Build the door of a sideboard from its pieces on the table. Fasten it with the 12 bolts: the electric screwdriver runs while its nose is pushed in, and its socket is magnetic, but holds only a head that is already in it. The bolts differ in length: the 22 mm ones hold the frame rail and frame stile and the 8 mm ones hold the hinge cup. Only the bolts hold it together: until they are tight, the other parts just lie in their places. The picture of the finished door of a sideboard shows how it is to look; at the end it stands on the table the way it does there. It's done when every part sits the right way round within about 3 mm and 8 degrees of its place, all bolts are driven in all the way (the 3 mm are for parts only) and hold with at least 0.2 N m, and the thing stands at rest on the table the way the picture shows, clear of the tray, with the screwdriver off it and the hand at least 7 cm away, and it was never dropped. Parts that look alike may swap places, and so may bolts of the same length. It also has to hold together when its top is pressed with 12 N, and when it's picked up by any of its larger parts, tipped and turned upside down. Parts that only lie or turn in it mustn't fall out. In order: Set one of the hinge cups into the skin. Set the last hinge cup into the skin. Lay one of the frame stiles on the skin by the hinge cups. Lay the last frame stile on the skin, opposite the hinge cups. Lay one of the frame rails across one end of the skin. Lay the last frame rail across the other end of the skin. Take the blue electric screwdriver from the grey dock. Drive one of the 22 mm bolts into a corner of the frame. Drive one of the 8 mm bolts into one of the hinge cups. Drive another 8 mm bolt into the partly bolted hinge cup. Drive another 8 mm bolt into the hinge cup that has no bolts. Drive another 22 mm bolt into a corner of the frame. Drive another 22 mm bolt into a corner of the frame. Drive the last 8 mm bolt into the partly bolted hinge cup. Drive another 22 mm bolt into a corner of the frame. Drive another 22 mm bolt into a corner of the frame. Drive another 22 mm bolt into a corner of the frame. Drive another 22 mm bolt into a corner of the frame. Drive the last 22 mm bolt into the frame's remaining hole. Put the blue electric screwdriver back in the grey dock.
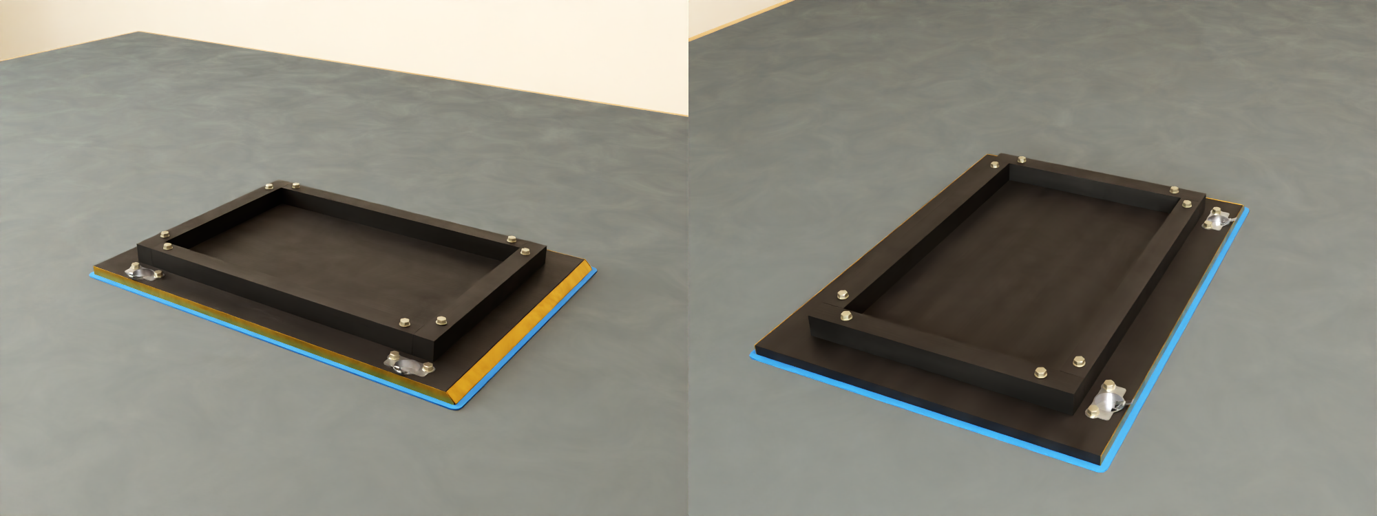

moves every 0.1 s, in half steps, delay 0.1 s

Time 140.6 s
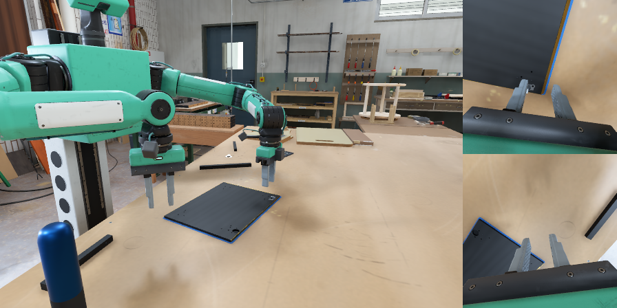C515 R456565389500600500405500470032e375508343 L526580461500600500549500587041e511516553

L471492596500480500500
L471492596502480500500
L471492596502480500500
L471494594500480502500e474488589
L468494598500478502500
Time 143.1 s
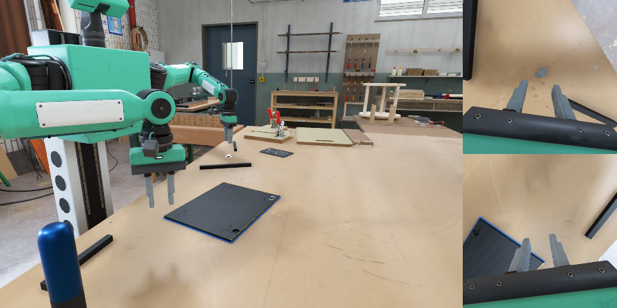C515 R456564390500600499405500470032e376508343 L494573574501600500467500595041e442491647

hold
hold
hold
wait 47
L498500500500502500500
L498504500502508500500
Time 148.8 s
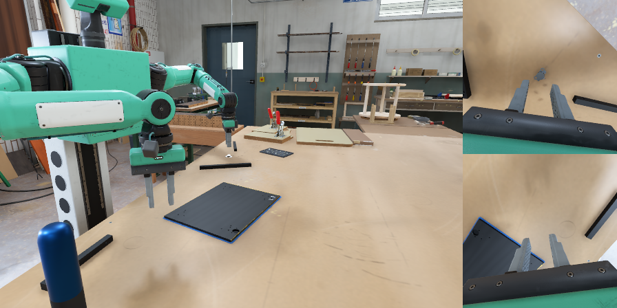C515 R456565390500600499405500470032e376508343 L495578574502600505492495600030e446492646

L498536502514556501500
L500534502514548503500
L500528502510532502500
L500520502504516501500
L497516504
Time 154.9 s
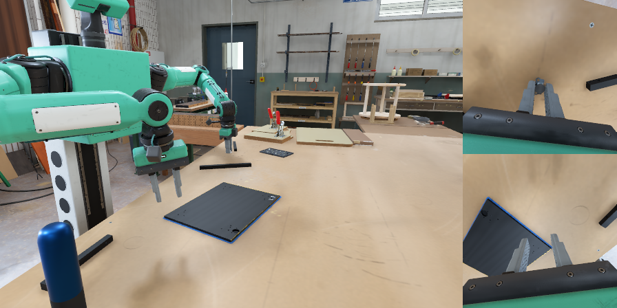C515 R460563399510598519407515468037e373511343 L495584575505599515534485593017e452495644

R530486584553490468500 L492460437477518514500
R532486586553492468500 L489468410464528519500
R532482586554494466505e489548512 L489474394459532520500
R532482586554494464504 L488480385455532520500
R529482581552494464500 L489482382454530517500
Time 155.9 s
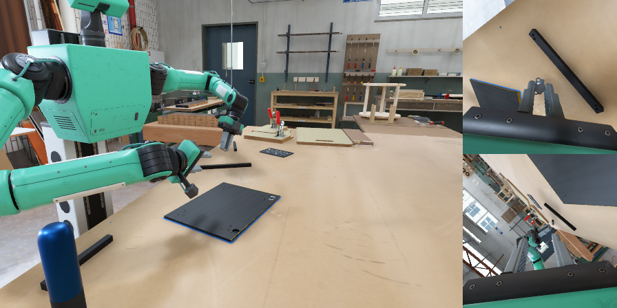C515 R477554443544522587444583508042e369546354 L489569525471585456568551553017e470503634

R508490530521500486500 L489474390447522502500e551532457
R503492515512500492500 L491474392445520499500
R499496506 L493474391445518499500
R498498502502500498500 L489476392444516497500
L491476394444512495500
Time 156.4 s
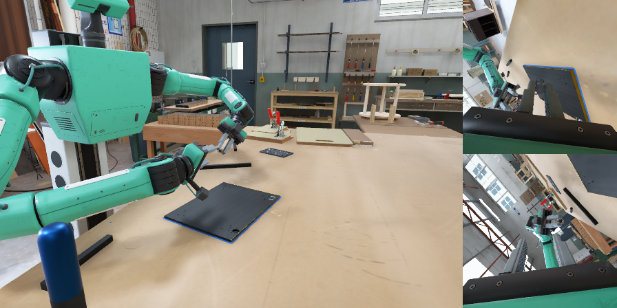C515 R480552451546501589455586522044e370561363 L487562495456554428573568506017e484512621

L493476394444510495500
L494476397442506494500
L495478405446502493500e496620428
L494482419454500495500e479624431
L494486438466500495500e474606438
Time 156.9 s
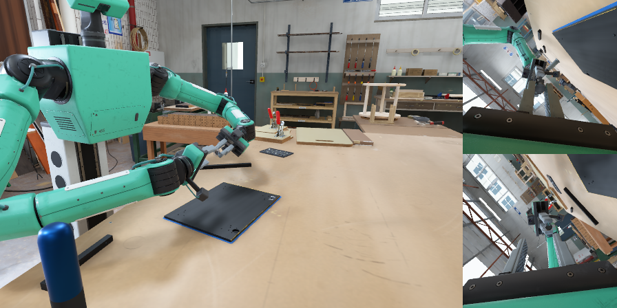C515 R480553451546501589455586523044e370561364 L485556466450514414575557466017e489537603

L496492458478498498500
L498496479488498500500
L498498491494500499500
hold
hold
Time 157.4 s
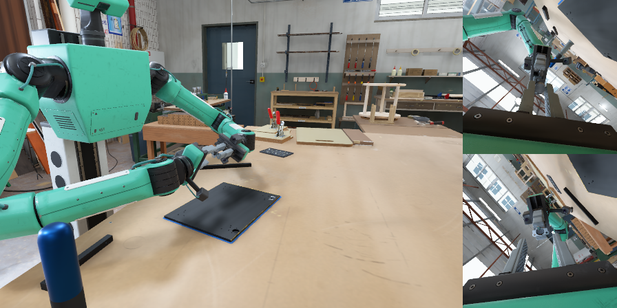C515 R480553451546501589455586523044e370561364 L484554456451498413576547456017e485553593

L498498502
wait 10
R501498504
R504500511498500498497
R510502520499502496507
R513502525499502496500
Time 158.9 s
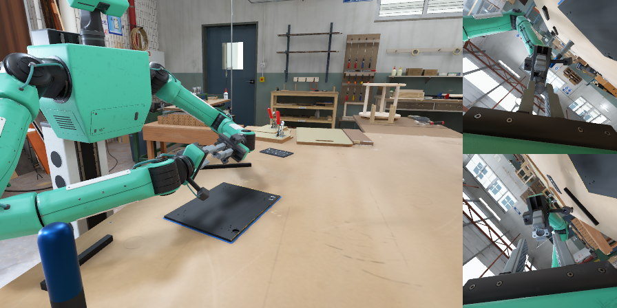C515 R481553452546501589456587522041e371561364 L484554456451498413576547456017e485553593

R511500525
R507498518
R504498511
R501498506
hold
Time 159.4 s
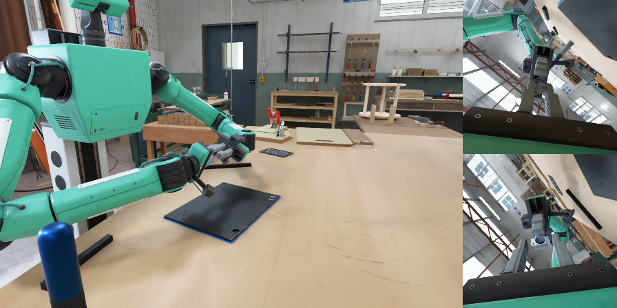C515 R484553457546500589457588522041e375563367 L484554456451498413576547455017e485553593

hold
R498500500500500500460
hold
hold
hold
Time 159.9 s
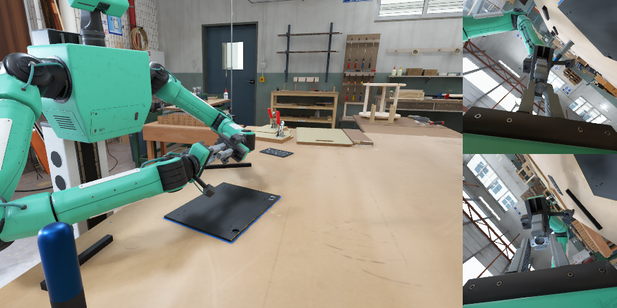C515 R484553457546500589457588522032e376563367 L484554456451498413576547456017e485553593

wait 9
L498498502500500500515
hold
L498498500
hold
L500498502
L501498506e492510500
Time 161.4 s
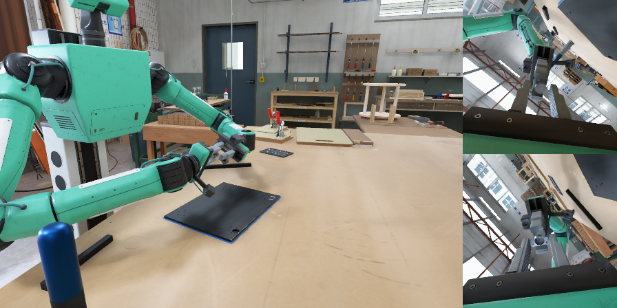C515 R484553457547500589457588522032e375563367 L484554456451498413576547456032e485553593

L504498513
L509498524e485512511
R498498500498500500500 L515498536
R501502494494500501500 L520502545507500497500
R505508485485500503500 L523504547517500495500
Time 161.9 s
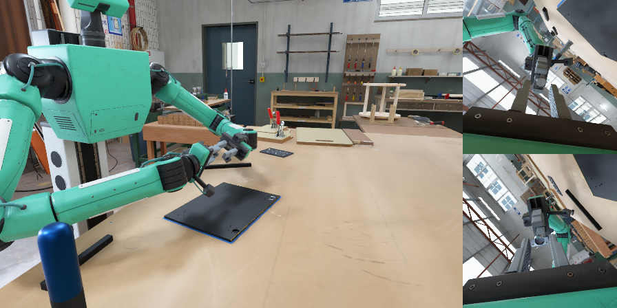C515 R484553457546501589457588521032e376563367 L487554463451498413576548456032e482555597

R510516471472500507500e523434458 L522508543535500489500
R513522458460498508500 L521512539552498484500
R518528442447496512500 L520512541558496483500
R519534435440494514500 L518514544557496481500
R520534429438492514500 L521512547557496481500
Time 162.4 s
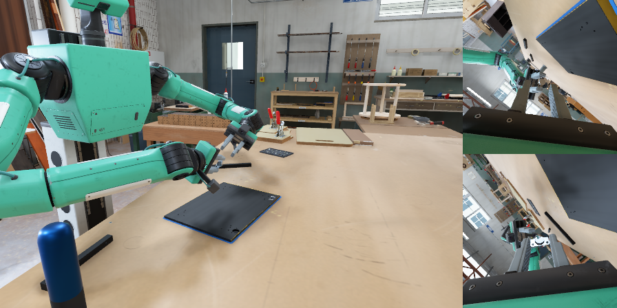C515 R488560446543536583450586489032e382544356 L494557475455540420583551478032e488535606

R519534426438492516500 L521512549557494481500
R519532426438490516500 L521510547557492479500
R519530424440488516500 L519508547557490479500e528452483
R520528422439488518500 L521506549557490479500
R520526422441488521500 L522504551555490478500
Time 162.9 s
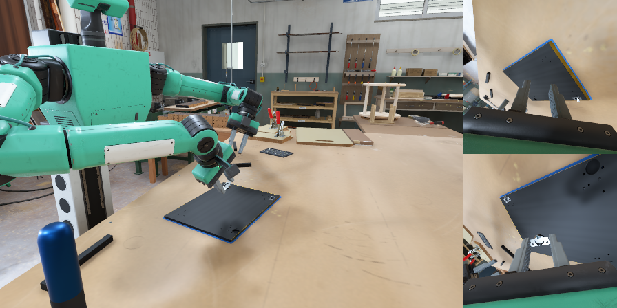C515 R493569425526582551442556441032e395523352 L500560488473583451593536509032e494518606

R519524424440486523500e573442531 L522502551554490476500
R516526428442484523500 L521502549551490478500
R515528436451484521500 L518502542543490480500
R511532447462488517500 L514500533534492482500
R504530472478494510500 L508498522523496488500
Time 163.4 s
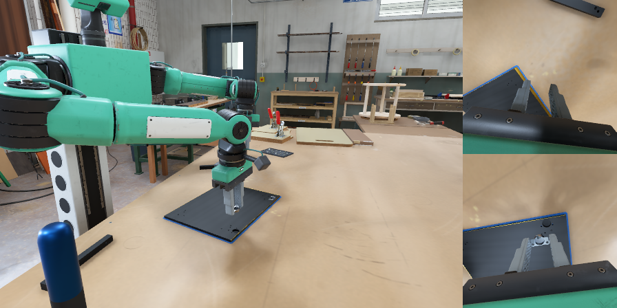C515 R498577405503600506445506417032e413510359 L507561501496600491595507529032e500510599

R499528494 L502498513513498495500
R495522503 L499498504507500497500
R496512501
R496504501 L496498499
hold
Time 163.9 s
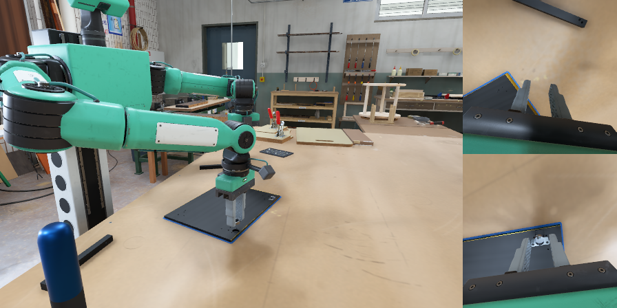C515 R499583403500600499446499416032e416511362 L508561503501600500595499531032e502509596

hold
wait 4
R498500500
R500504500
R498508500
R496514501
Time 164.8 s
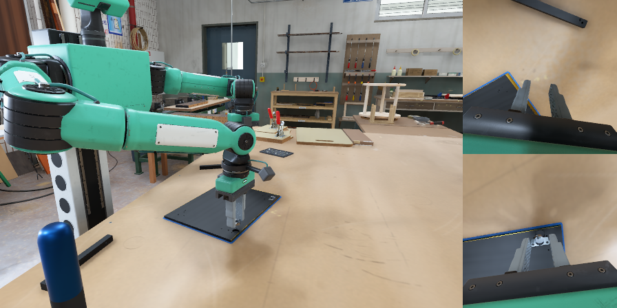C515 R499584403500600500446500416032e416511362 L508561503500600500595500531032e502509596

R496516499
R496518499
R498514500
R498508500
R498504500
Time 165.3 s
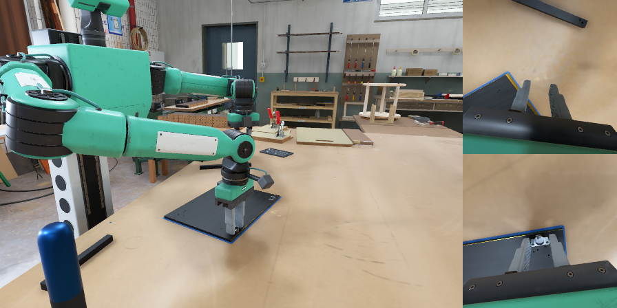C515 R498589403500600500446500416032e416513362 L508561503500600500595500531032e502509596

R498502500
R498502500
hold
R498504500
hold
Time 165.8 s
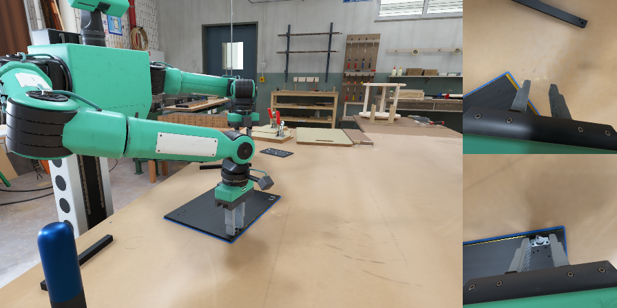C515 R498589403500600500446500416032e416514362 L508561503500600500595500531032e502509596

hold
hold
hold
R498500500500502500515
R498500500500502500509
hold
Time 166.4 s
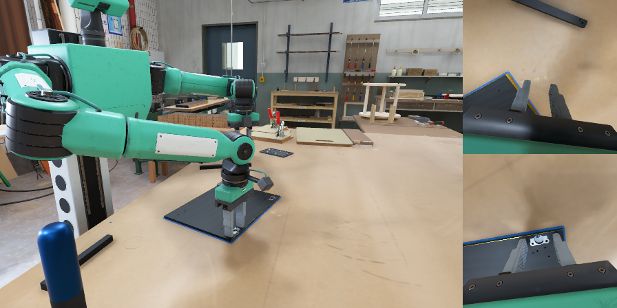C515 R498589403500600500445500416047e416514362 L508561503500600500595500531032e502509596

hold
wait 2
R498496500
R498488500
R498474500
R496460499
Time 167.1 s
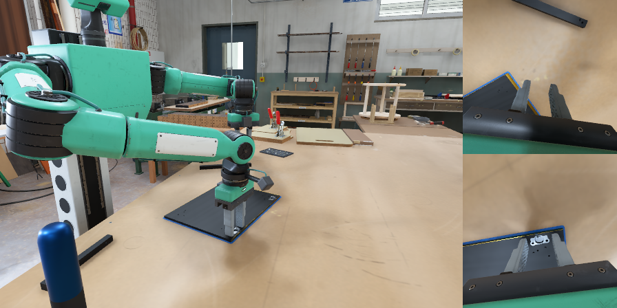C515 R498589403500600500445500416041e416514362 L508561503500600500595500531032e502509596

R496458499
R498470500
R498484500
R498492500
hold
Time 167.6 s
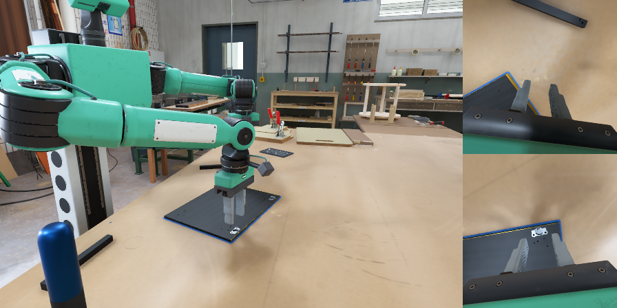C515 R498581403500600500445500416041e416510361 L508561503500600500595500531032e502509596

hold
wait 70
R495498497
R487496491500502500500
R473496480500508500500
R457494469500514498500
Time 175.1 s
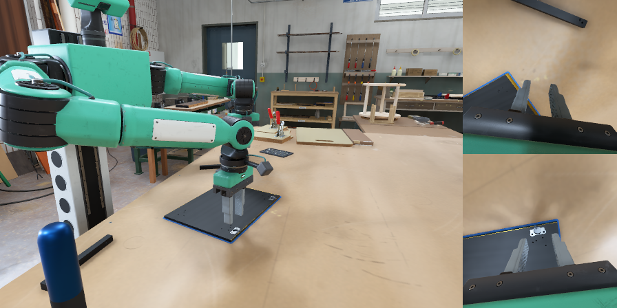C515 R497580402500600500445500417041e415510360 L508561503500600500595500531032e502509596

R439494457500518498500
R425494448500522500500
R418494443500526500500
R418492443500526500500
R418492439500526502500e415486465
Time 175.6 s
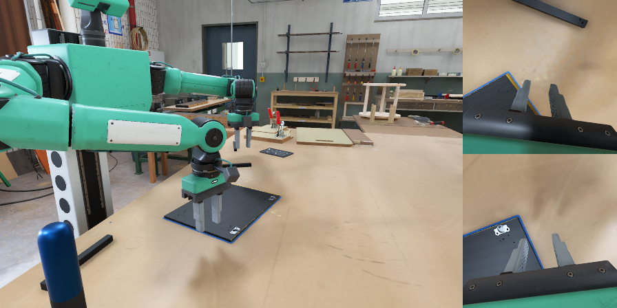C515 R480579390501600500430500429041e397508350 L508561503500600500595500531032e502509596

R419492437502526502500
R419494437502526500500
R417496436500526500500
R418494439500526500500
R418492441500526500500
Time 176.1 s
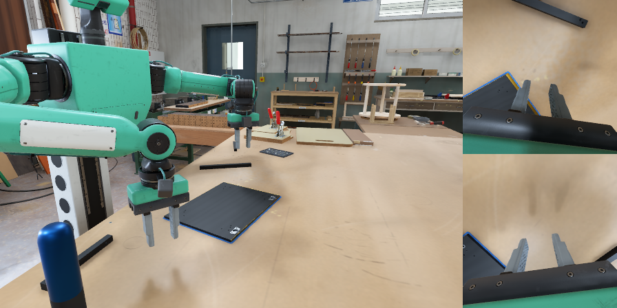C515 R457578373501600500414501448041e370505342 L508561503500600500595500531032e502509596

R416490440500526502500
R416490440500526502500
R418490441500526500500
R422492440500526500500
R429492439500526502500
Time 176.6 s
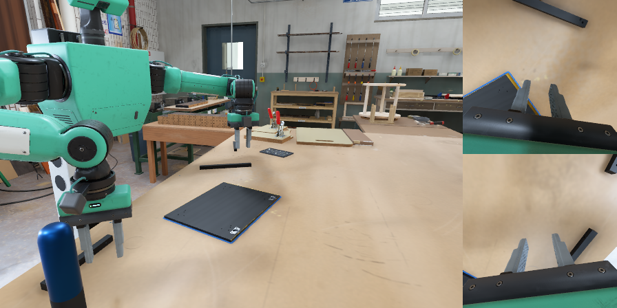C515 R434576357501600500404501471041e343503341 L508561503500600500595500531032e502509596

R438490441500526502500
R442490431500526500500 L500500502
R443492417500526500500
R449494408500526500500
R458492406500526500500
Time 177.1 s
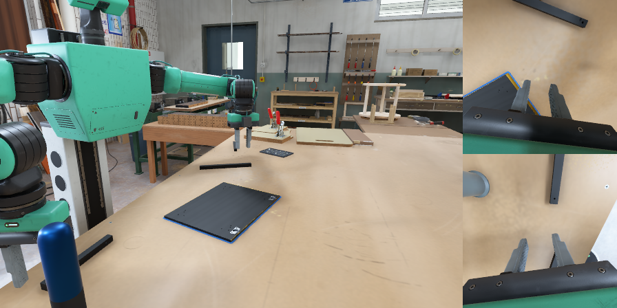C515 R417574337500600500400500496041e325500345 L508561503500600500595500531032e502509596

R468492414498522500500
R478494428498518500500
R484494448500514502500
R490496467500510502500
R493496484
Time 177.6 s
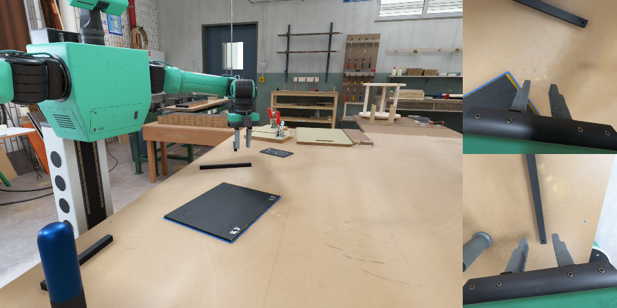C515 R408572316500600501401500516041e321499346 L508561503500600500595500531032e502509596

hold
R498498502
hold
hold
hold
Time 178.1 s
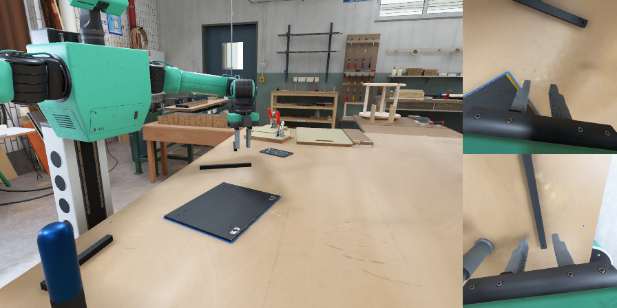C515 R407572313500600500402500518041e321499346 L508561503500600500595500531032e502509596

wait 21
R500500502500500500503
R498508498
R498522491498500500491
R495542483
R494554478500502500491
